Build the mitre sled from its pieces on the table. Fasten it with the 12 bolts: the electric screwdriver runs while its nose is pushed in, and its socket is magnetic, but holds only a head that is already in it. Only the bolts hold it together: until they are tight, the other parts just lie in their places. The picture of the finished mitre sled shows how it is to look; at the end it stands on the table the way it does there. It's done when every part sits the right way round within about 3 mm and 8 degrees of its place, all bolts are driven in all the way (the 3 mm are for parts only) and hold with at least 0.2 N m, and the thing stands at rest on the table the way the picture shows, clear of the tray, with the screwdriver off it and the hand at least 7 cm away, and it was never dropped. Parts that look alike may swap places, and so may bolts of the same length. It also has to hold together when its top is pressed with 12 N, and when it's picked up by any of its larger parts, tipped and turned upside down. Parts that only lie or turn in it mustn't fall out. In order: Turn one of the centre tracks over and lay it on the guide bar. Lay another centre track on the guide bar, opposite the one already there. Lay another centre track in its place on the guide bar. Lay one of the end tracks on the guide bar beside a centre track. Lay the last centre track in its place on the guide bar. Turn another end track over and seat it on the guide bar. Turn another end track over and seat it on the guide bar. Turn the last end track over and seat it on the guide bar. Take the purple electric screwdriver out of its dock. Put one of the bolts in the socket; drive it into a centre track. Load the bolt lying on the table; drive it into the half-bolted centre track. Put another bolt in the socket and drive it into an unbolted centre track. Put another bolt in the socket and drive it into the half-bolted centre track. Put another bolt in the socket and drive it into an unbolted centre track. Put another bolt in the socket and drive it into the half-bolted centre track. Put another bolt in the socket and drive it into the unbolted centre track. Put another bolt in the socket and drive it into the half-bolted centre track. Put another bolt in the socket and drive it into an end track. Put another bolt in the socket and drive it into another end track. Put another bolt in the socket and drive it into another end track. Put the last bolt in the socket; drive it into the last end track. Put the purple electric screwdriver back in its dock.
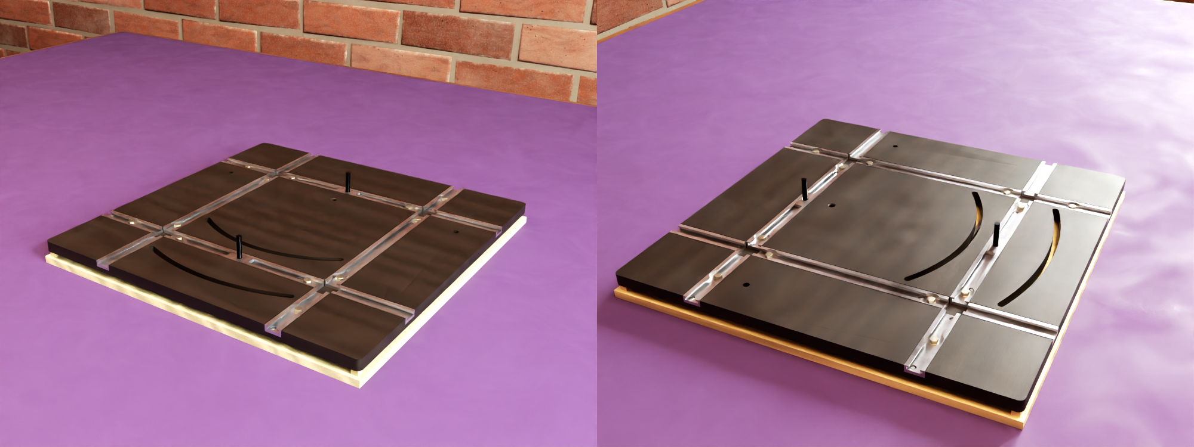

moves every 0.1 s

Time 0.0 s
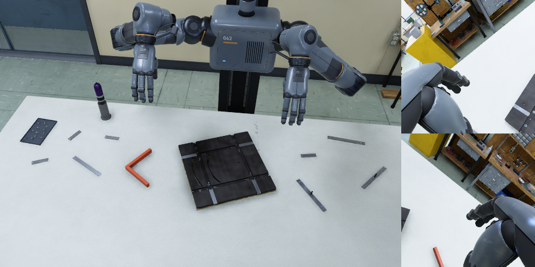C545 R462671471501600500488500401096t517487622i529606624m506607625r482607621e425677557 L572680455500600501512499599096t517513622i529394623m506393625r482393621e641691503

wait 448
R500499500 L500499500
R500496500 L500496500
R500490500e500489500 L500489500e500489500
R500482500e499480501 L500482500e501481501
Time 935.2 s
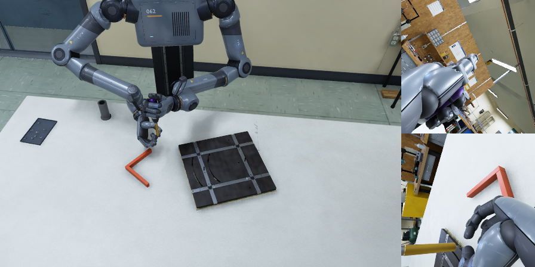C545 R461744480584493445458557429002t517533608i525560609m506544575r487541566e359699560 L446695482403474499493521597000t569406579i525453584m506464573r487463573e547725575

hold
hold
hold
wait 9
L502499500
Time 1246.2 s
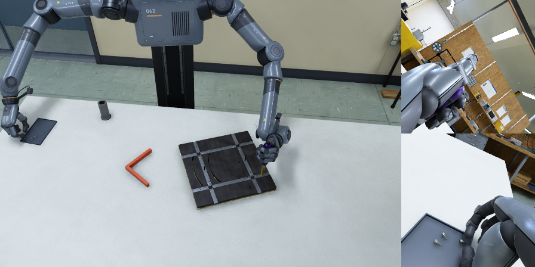C545 R311762504526596490478496402002t517533608i525560609m506544575r487540567e342665592 L548720446408474469464521591000t569406579i525454584m506465572r487463572e577699560

L502506501e488518508
hold
L504507501
L503506501
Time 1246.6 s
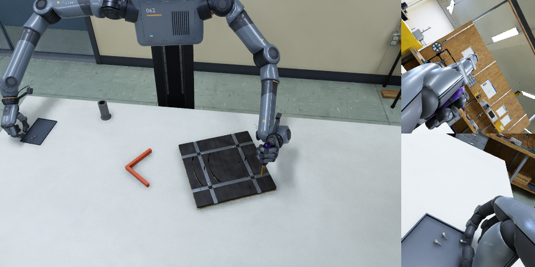C545 R311762504526596490478496402002t517533608i525560609m506544575r487540567e342665592 L548720446408475469464521591000t569406579i525454584m506465572r487463572e574703561

L502507501
hold
hold
hold
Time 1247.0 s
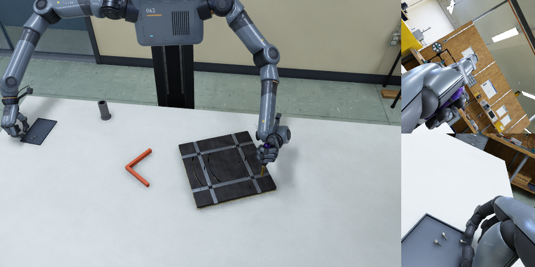C545 R311762504526596490478495402002t517533608i525560609m506544575r487540567e342665592 L548720446408475469464521591000t569406579i525454584m506465572r487463572e573703562

L503507500
hold
hold
hold
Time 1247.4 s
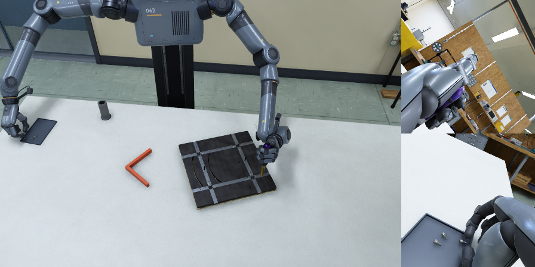C545 R311762504526596490478495402002t517533608i525560609m506544575r487540567e342665592 L548720446408475469464521591000t569406579i525454584m506465572r487463572e573703561

L503507501
hold
hold
hold
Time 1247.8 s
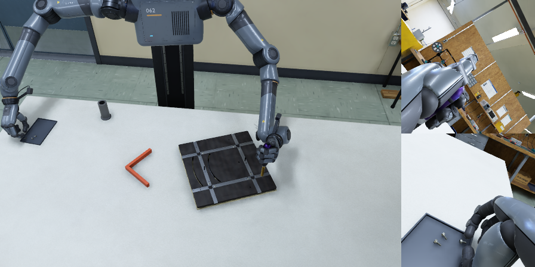C545 R311762504526596490478495402002t517533608i525560609m506544575r487540567e342665592 L548720446408475469464521591000t569406579i525454584m506465572r487463572e573703561

hold
L502507501
Li500500498m500499500r500499500
L502507501r500499500
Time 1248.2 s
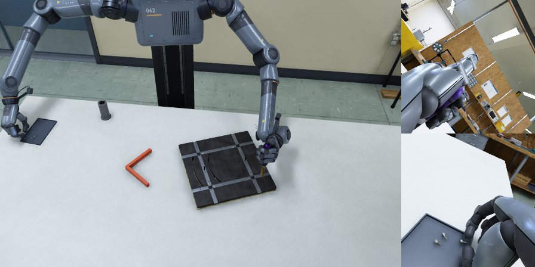C545 R311762504526596490478495402002t517533608i525560609m506544575r487540567e342665592 L548721446408475469463521591000t570406579i525453584m506465572r487462573e573703561

Li500501497m500499497r500500497
Li500500498m500498500r500499499
hold
hold
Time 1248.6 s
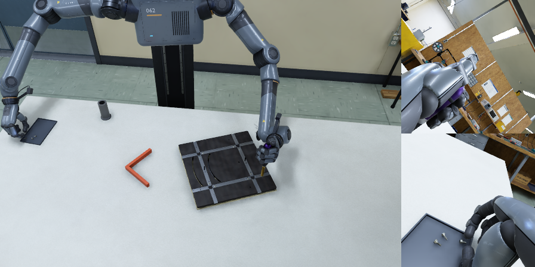C545 R311762504526596490478495402002t517533608i525560609m506544575r487540567e342665592 L548721446408475469463521591000t570406579i525452585m506464574r487461574e574703561

Lm500499495r500500496
Lm500499499r500499499
hold
Li500502496m500500494r500501495
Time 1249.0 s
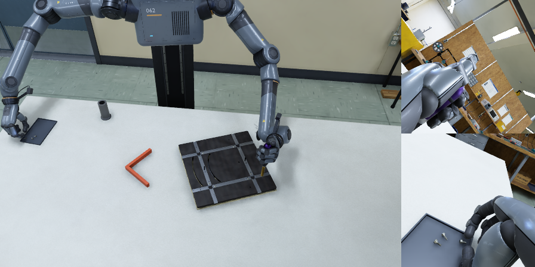C545 R311762504526596490478495402002t517533608i525560609m506544575r487540567e342665592 L548721446408476469464521591000t570406579i525452585m506464575r487461575e574703562

Lm500500492r500502493
hold
hold
Lm500499495
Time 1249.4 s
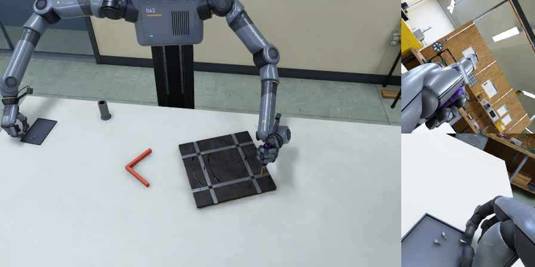C545 R311762504526596490478495402002t517533608i525560609m506544575r487540567e342665592 L548721446408475469464521591000t570406579i525453584m506465572r487463572e573703561

hold
Li500501498r500500496
hold
hold
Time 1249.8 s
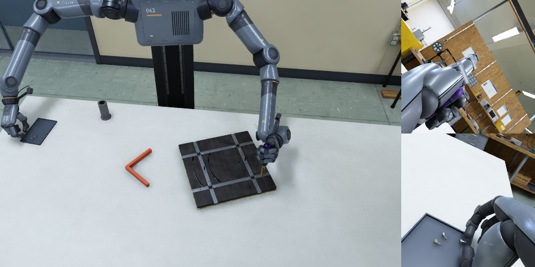C545 R311762504526596490478495402002t517533608i525560609m506544575r487540567e342665592 L548721446408475469464521591000t570406579i525453584m506465572r487463572e573703561

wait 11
Lm500498496
hold
hold
hold
hold
hold
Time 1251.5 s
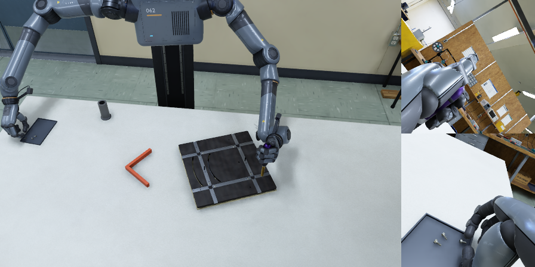C545 R311762504526596490478495402002t517533608i525560609m506544575r487540567e342665592 L548721446408475469464521591000t570406579i525453584m506465572r487463572e573703561

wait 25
R501500498
R501501497
R500502497
R500502496
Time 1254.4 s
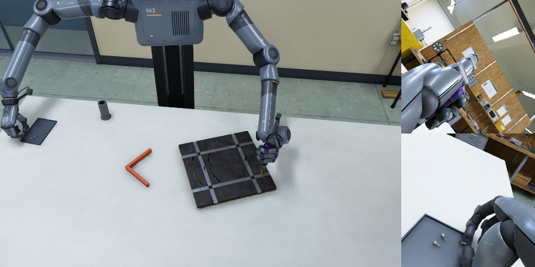C545 R311763503526596490478495402002t517533608i525560609m506544575r487540567e342666592 L548721446408475469464521591000t570406579i525453584m506465572r487463572e573703561

R501502495
R501502495
R501503497
R501504498
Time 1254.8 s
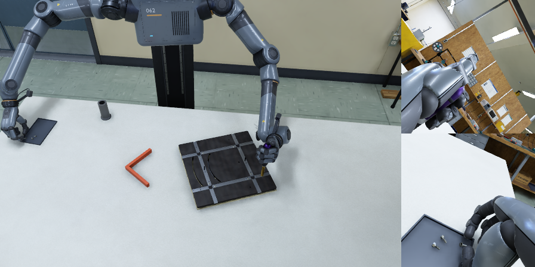C545 R311764502526596490478495402002t517533608i525560609m506544575r487540567e343668590 L548721446408475469464521591000t570406579i525453584m506465572r487463572e573703561

R501504498
R500504499
R500504499
R501504499
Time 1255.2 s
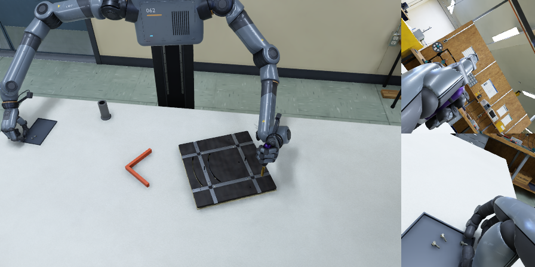C545 R311766502526596490478495402002t518533607i525560609m506544575r487540567e343669590 L548721446408475469464521591000t570406579i525453584m506465572r487463572e573703561

R501499500
hold
hold
hold
hold
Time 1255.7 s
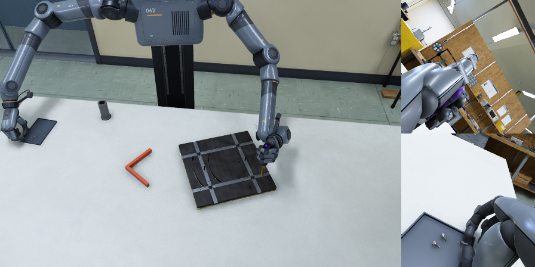C545 R311765502526596490478496402002t518533607i525560609m506544575r487540567e343669590 L548721446408475469464521591000t570406579i525453584m506465572r487463572e573703561

hold
R501500498t500505500i500495500
hold
Ri500494499
Rt500503500i500494499
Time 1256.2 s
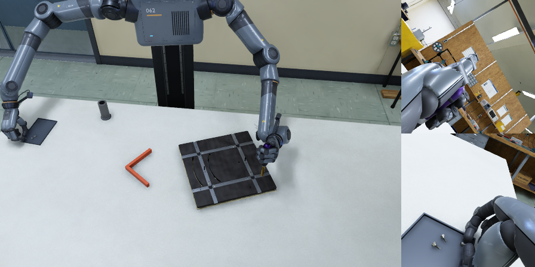C545 R311765501526596490478495402000t518537607i525555609m506544575r487540567e343669590 L548721446408475469464521591000t570406579i525453584m506465572r487463572e573703561

Rt500503500
Rt500503500i500497500
Rt500504500
Rt500501499i500498499
Rt500504498i499495498m500500498r500500498
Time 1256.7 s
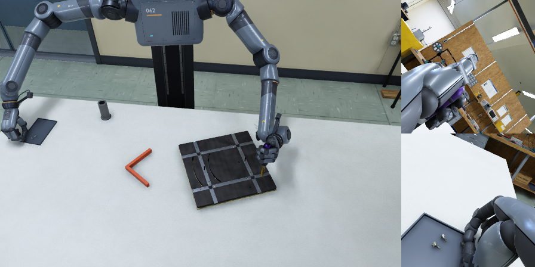C545 R311765502526596490478495402000t517540608i524551609m506544575r487540567e343669590 L548721446408475469464521591000t570406579i525453584m506465572r487463572e573703561

Rt501506496i500493496m500500497r500500497
hold
Rm500500497r500500497
R501499500500499500500m500500497r500500497
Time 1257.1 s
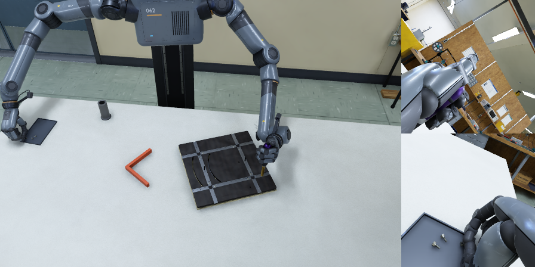C545 R311765502526596490479495402000t517540607i524550608m506544571r487540563e343669590 L548721446408475469464521591000t570406579i525453584m506465572r487463572e573703561

Rm500500497
Rm500500497r500500497
R500500499t501504498i500497498m500500499r500500499
Rt501499499i501503499m500500503r500500503
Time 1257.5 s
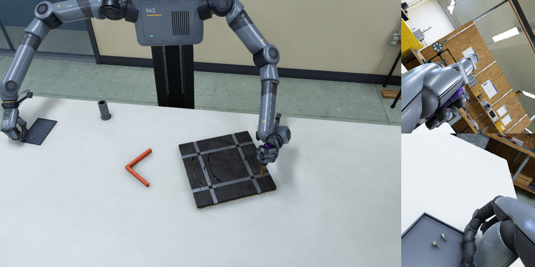C545 R311765502526596490479495402000t517540607i524550608m506544568r487540560e343669590 L548721446408475469464521591000t570406579i525453584m506465572r487463572e573703561

R501500499t501494500i501509500m500500506r500500506
Rt500493501i501509501m500500506
Rt500494501r500500504
hold
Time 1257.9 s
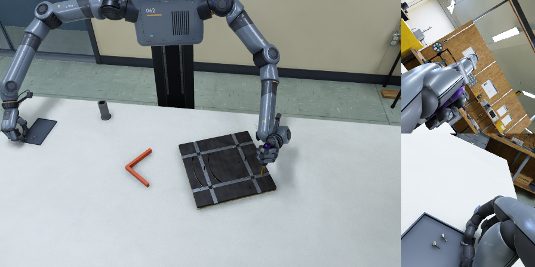C545 R311765502526596490479495402001t517533607i525559609m506544575r487540567e343669590 L548721446408475469464521591000t570406579i525453584m506465572r487463572e573703561

Rr500500501
hold
R501499500
R501498500
R501496500
R502494501
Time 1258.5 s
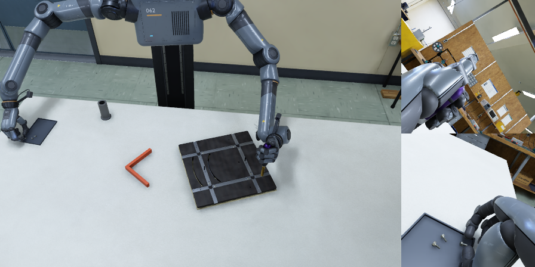C545 R311765502526596490479495402002t517533608i525559609m506544575r487540567e343669590 L548721446408475469464521591000t570406579i525453584m506465572r487463572e573703561

R502494504
R502495507
R502496506
R502498504
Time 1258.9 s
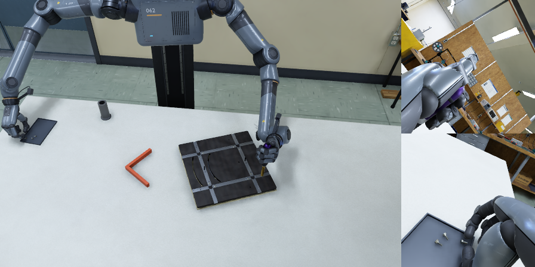C545 R312763504526596490479495402002t517533608i525559609m506544575r487540567e342666593 L548721446408475469464521591000t570406579i525453584m506465572r487463572e573703561

R501499502
hold
hold
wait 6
R501499499500500501500
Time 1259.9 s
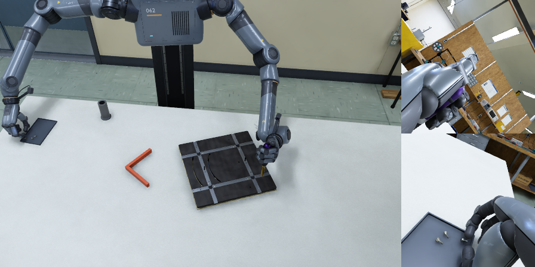C545 R312762505526596490479495402002t517533608i525559609m506544575r487540567e342665593 L548721446408475469464521591000t570406579i525453584m506465572r487463572e573703561

hold
hold
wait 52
R501499500t500506500i500495500
R501496499
